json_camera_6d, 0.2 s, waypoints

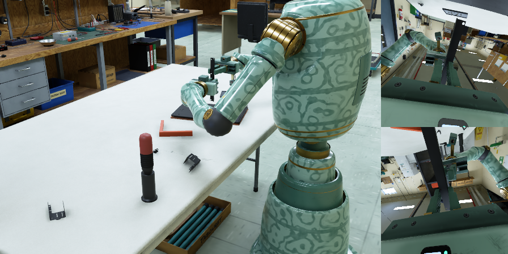R 96 -233 1686, -59 32 -74, 80 23 -55, 19. L 93 -191 1679, 44 -34 83, -90 -16 41, 13. Base. Camera 648, -2 -92 -38
{"right": {"position": [0.096, -0.233, 1.686], "rotation": [0.002, 0.919, 0.393, 0.804, 0.232, -0.547], "gripper": 0.019}, "left": {"position": [0.093, -0.191, 1.679], "rotation": [0.004, 0.926, 0.377, -0.900, -0.161, 0.405], "gripper": 0.013}, "base": [0.000, 0.000, 0.000]}

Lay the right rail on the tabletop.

{"right": {"position": [0.096, -0.233, 1.686], "rotation": [0.002, 0.919, 0.393, 0.804, 0.232, -0.547], "gripper": 0.016}, "left": {"position": [0.093, -0.191, 1.679], "rotation": [0.004, 0.926, 0.377, -0.900, -0.161, 0.406], "gripper": 0.000}, "base": [0.000, 0.000, 0.000]}
